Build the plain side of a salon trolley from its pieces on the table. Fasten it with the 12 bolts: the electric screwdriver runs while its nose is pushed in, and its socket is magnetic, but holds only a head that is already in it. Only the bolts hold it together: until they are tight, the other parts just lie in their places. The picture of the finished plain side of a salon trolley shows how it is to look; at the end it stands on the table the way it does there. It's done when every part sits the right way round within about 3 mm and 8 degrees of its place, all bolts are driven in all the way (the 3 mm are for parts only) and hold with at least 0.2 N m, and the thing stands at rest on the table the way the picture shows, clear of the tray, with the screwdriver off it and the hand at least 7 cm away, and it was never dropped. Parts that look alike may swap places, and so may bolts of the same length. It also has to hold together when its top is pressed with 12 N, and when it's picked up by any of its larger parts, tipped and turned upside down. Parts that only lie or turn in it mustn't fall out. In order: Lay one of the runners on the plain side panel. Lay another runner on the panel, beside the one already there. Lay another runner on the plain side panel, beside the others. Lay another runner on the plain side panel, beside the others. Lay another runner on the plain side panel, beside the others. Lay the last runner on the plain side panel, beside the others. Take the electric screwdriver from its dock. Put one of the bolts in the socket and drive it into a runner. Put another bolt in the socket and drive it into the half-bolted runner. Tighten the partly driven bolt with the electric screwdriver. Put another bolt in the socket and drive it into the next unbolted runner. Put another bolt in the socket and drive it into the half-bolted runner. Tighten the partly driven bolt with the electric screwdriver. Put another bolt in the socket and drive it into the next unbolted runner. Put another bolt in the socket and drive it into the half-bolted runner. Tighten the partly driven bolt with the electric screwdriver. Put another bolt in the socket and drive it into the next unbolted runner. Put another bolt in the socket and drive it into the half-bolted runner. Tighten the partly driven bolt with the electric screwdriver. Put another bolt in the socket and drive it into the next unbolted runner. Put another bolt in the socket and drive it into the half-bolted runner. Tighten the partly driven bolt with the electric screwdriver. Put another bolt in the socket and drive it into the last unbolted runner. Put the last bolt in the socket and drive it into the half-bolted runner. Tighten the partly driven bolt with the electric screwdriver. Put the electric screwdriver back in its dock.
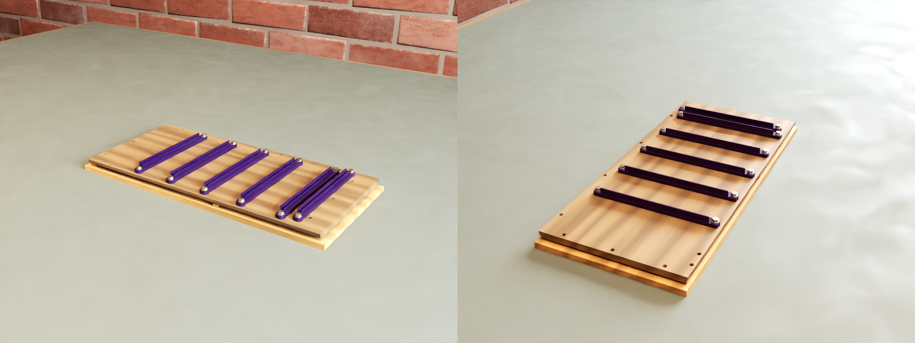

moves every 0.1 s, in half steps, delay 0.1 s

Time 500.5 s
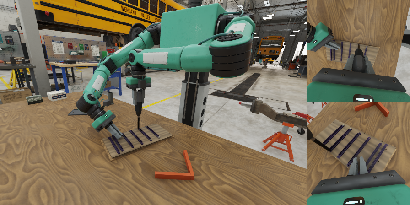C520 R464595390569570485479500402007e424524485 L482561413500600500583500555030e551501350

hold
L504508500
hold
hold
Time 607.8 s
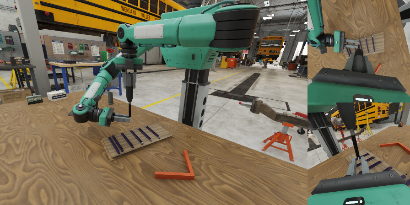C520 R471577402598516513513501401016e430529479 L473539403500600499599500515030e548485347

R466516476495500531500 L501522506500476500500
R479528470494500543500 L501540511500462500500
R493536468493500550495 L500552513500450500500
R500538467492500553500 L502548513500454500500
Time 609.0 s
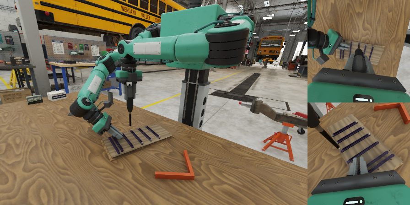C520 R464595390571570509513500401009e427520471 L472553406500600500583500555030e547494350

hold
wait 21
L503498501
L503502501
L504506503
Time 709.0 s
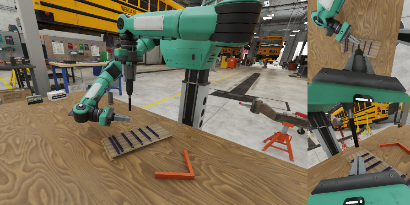C520 R473578403598516512512500401002e431532481 L473531402500600500583501555030e547482347

hold
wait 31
L501504502
L500518504
L500524504
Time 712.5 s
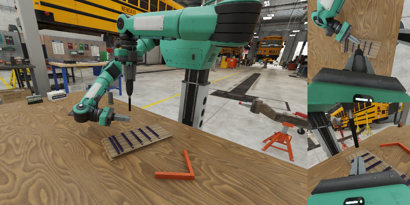C520 R473578403598517512512500401002e431532481 L473532402500600500583501555030e547482347

L502524504
L504518503
R503496501 L504508503
L501500502
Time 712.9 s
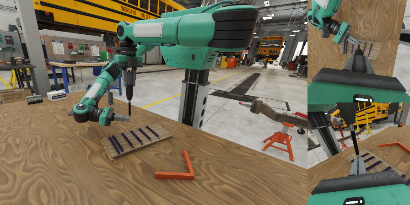C520 R473578403598516512512500401002e431532481 L473538403500600500583500555030e547485347

L499498498
hold
L504498500
L506498504498496501500
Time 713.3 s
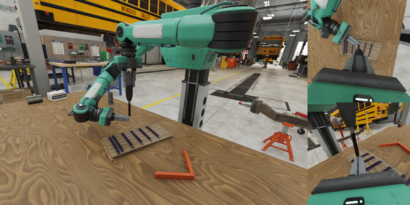C520 R473578403598517512512500401002e431532481 L472538403500600500583500555030e547486347

L507496505498488501500
L504498505500478500500
L500498504502470499500
L499498503502464499500
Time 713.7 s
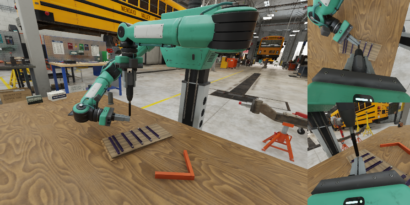C520 R473578403598517512513500401002e431532481 L473538403499600499578501563030e547486347

L498498501502462499500
L499498498501460502500
L502496499501460502500
L502496499501464502500
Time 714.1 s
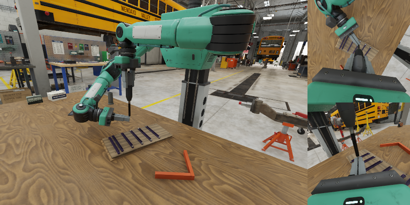C520 R473578403598517512512500401002e431532481 L472538403500600499553501585030e547487348

L503498501501470502500
L504498503501494502500
L504498503501530502500
L504498503501556502500
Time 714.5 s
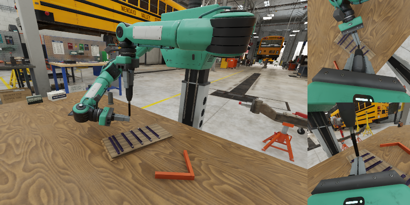C520 R473578403598517512512500401002e431532481 L472538403500600499544501590030e547487348

L503496501501564502500
L503496501500568500500
L503496501500568500500
L504498503500568500500
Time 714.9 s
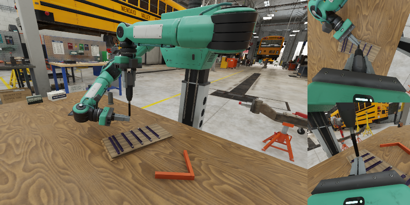C520 R473578403598517512512500401002e431532481 L472538403500600499577501563030e547486348

L504496503501568502500
L504496503503564501500
L503496501502562499500
L503496501502542499500
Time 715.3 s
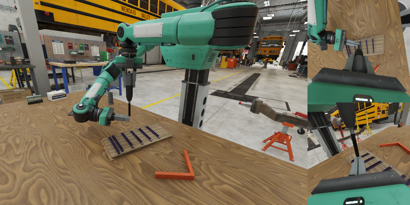C520 R473578403598516512512500401001e431532481 L473538403499600499598501517030e547484347

L503496501500510500500
L503496501501486502500
L503498501500474500500
L503498501502476499500
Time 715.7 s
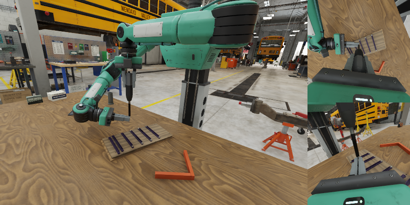C520 R473578403598516512512500401002e431532481 L473538403499600500600501507030e547484347

hold
L504496503500496500500
hold
hold
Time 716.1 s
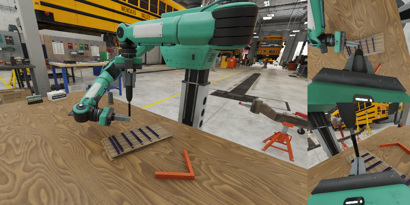C520 R473578403598516512513500401002e431532481 L473538403500600499599500515030e547484347

hold
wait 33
R503500501500500500514
hold
R503498501
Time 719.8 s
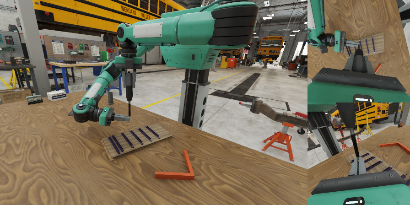C520 R473578403598516512512500401012e431532481 L473538403500600499599500515030e547484347

hold
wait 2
R500498500
R486496498
R468494493501500502500 L502498499
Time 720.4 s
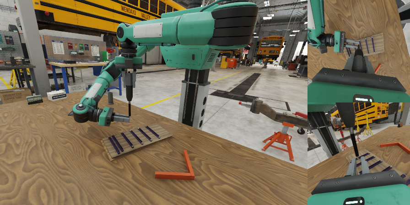C520 R472578403598516512512500401016e431532481 L473538403500600500599500515030e547484347

R455504475501508517500 L494510496500488500500
R451518453501516535500 L483526493500474500500
R456530441502520546500 L471546490500458500500
R467534436502524550496 L462558485499448503500
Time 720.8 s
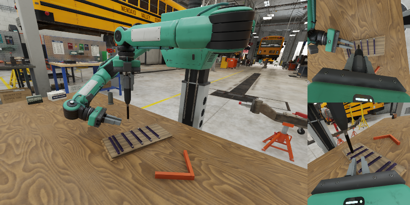C520 R461581393593537503502503400016e429526476 L468545402500600500594500534030e545488349

R470536432500528551500 L470548488498456501500
R471534434499528549500 L481528493500470500500
R476534449498522538497 L492512497
R484536468500516527500 L499500498499496503500
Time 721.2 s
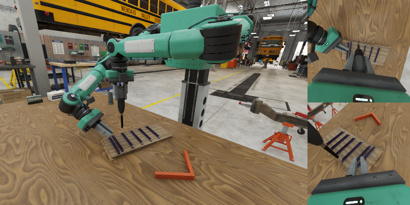C520 R455589381576564489484501401007e427522474 L463553400500600500584500555030e543492352

R492532484
R498524496500504504500 L503496501500500500500
R501514502
R504502503
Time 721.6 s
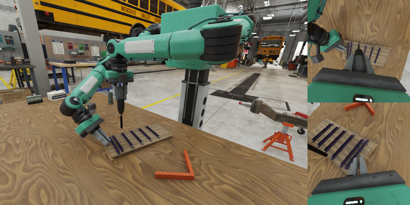C520 R453595377570570485478500402007e428523472 L463553400500600500583500555030e543492352

hold
hold
hold
hold
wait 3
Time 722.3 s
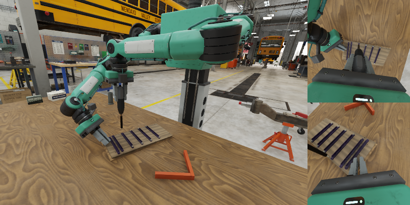C520 R453595377569570484478500402007e428523472 L463553400500600500583500555030e543492352

hold
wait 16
L503500501
L501504502
L501506502
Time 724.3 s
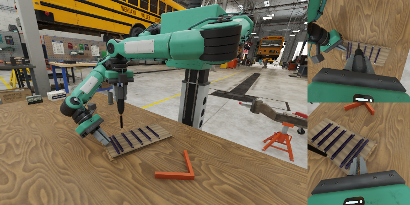C520 R453595377569570484478500402007e428523472 L463553400500600500583500555030e543493352

L501506502
L504504503
L504504503
L503506501
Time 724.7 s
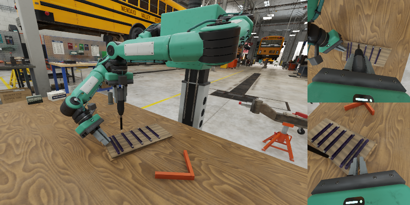C520 R453595377569570484478500402007e428523472 L463555400500600500583501555030e543494352

L503506501
L503504501
L503502501
L502502499
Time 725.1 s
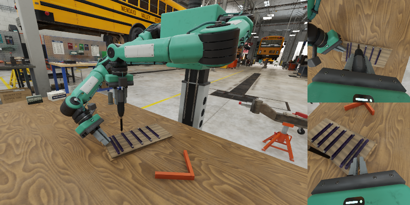C520 R453595377569570484478500402007e428523472 L463557400500600500583500555030e543495353

L502502499
L504502498
R503498501 L503496501
hold
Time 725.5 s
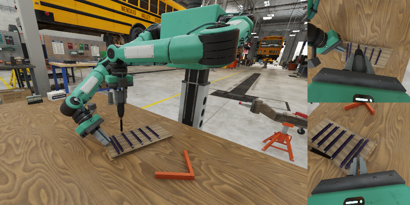C520 R453595378569570484478500402007e428523472 L463558400500600500583500555030e543495353

L503498501
hold
hold
hold
hold
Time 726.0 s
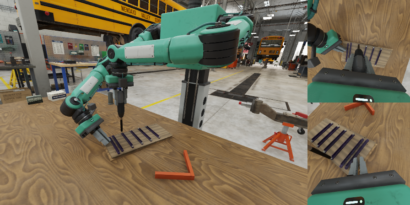C520 R453595377569570485478500402007e428523472 L463558400500600500583500555030e543495353

hold
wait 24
L503498501
L503500501
hold
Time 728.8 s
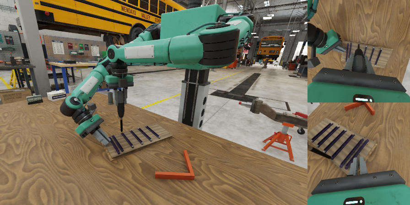C520 R453595377569570485478500402007e428523472 L463558400500600500583500555030e543495353

hold
L501496502
hold
hold
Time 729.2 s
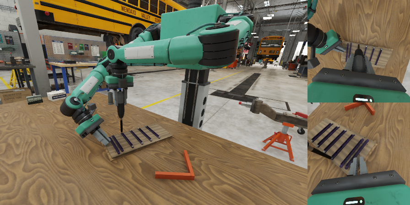C520 R453595377569570485478500402007e428523472 L463559400500600499583500555030e543495353

L503498501
L503500501
L503500501
L503500501
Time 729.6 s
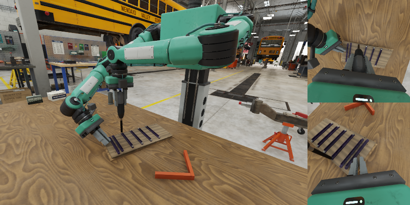C520 R453595377569570485478500402007e428523472 L463559400500600499583500555030e543495353

hold
L503496501
hold
hold
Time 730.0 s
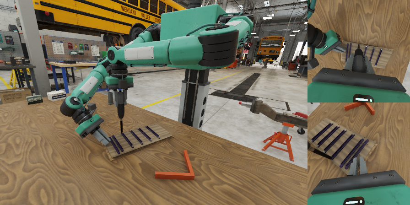C520 R453595377569570485478500402007e428523472 L463559400500600499583500555030e543496353

hold
hold
hold
hold
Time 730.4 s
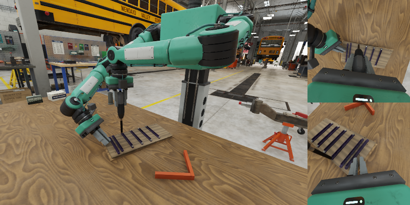C520 R453595377569570485478500402007e428523472 L463559400500600499583500555030e543496353

hold
hold
hold
hold
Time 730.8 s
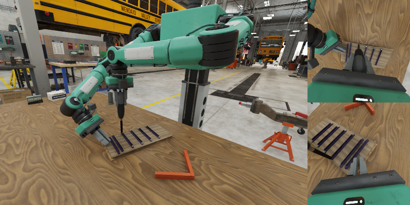C520 R453595377569570485478500402007e428523472 L463559400500600499583500555030e543496353

hold
hold
hold
hold
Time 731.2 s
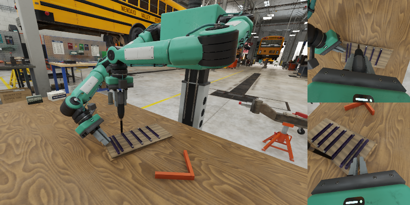C520 R453595377569570485478500402007e428523472 L463559400500600499583500555030e543496353

hold
hold
hold
hold
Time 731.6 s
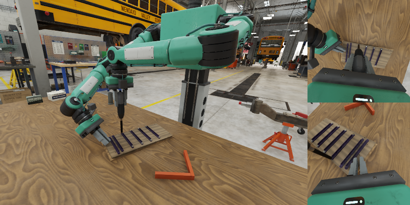C520 R453595377569570485478500402007e428523472 L463559400500600499583500555030e543496353

hold
hold
hold
hold
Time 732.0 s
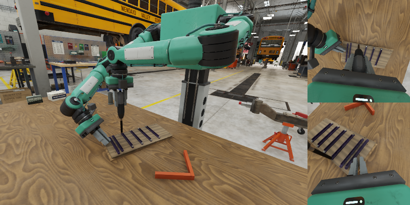C520 R453595377569570485478500402007e428523472 L463559400500600499583500555030e543496353

hold
hold
hold
L504498498
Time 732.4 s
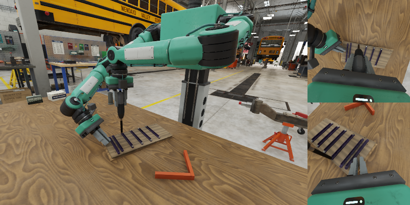C520 R453595377569570485478500402007e428523472 L463559400500600499583500555030e543496353

hold
L504498498
L503498496
hold
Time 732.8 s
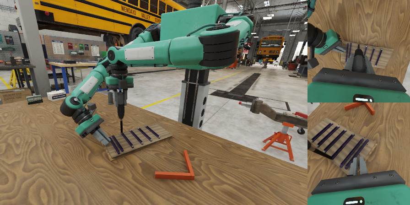C520 R453595378569570485478500402007e428523472 L463559399500600500583500555030e543496353

L503498496
hold
hold
L503500501
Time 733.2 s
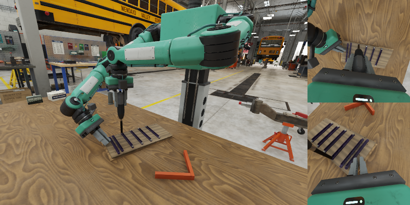C520 R453595378569570485478500402007e428523472 L463559399500600501583500555030e543496353

L504500503
L504500503
L504498503
hold
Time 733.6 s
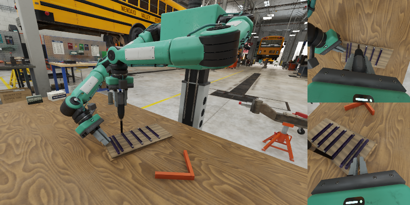C520 R453595378569570485478500402007e428523472 L463559399499600500583501555030e543496353

hold
hold
hold
hold
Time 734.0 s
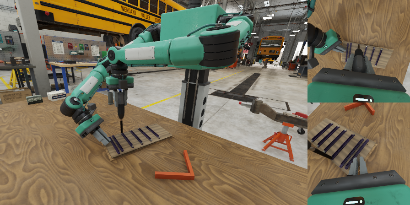C520 R453595378569570485478500402007e428523472 L463560400499600500583501555030e543496353

hold
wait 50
R503500501 L503502501
R503504501 L502506499
L502508499
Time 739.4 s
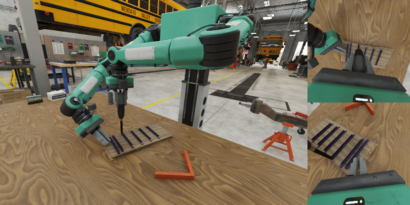C520 R453595378569570485478500402007e428523472 L463560400499600500583501555030e543496353

L502510499
L502510499
hold
hold
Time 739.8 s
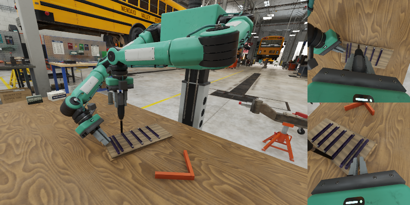C520 R453595378570570484478500402007e429523472 L463560400500600500583501555030e543496353

hold
hold
hold
hold
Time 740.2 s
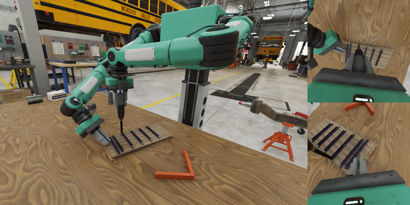C520 R453595378570570484478500402007e429523472 L463560400500600500583501555030e543496353

L503508501
hold
hold
hold
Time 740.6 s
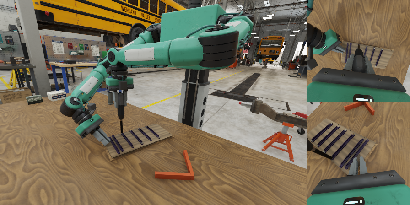C520 R453595378570570484478500402007e429523472 L463561400500600499583501555030e543496353

hold
hold
hold
hold
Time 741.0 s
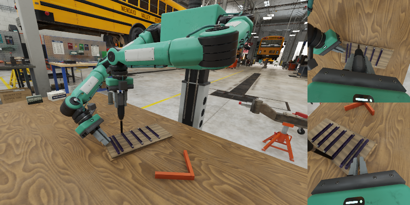C520 R453595378570570484478500402007e429523472 L463561400500600499583501555030e543496353

L502508499
hold
hold
hold
